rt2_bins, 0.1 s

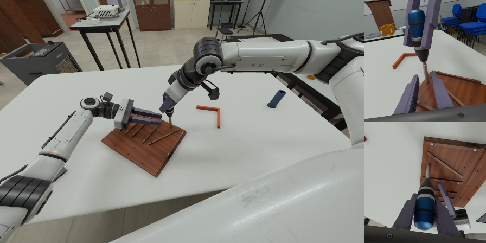R 505 -89 161, 43 35 -84, -63 78 0, 37. L 512 -49 85, -27 -90 -34, -96 28 0, 29. Base. Head -20 50. Camera 142 -26 496, 60 -22 -77, -34 -94 0

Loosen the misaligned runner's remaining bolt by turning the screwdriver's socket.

0 128 127 128 128 128 117 200 128 128 128 128 128 128 197 128 128 128 128 128
